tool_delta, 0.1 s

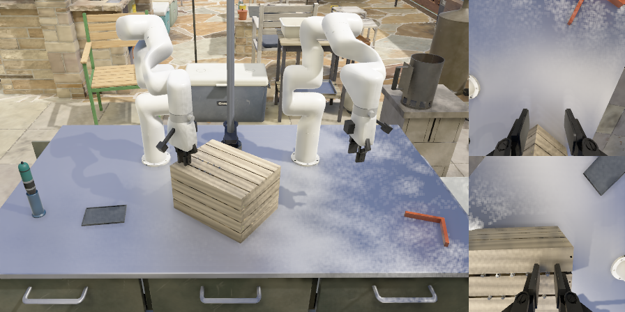R -171 752 1186, 0 100 -1, -77 0 63, 21. L 419 727 1183, 0 100 0, 18 0 -98, 50. Camera 976, 0 53 85, 100 0 0

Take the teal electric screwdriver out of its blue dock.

R519522484500503501540 L500500500
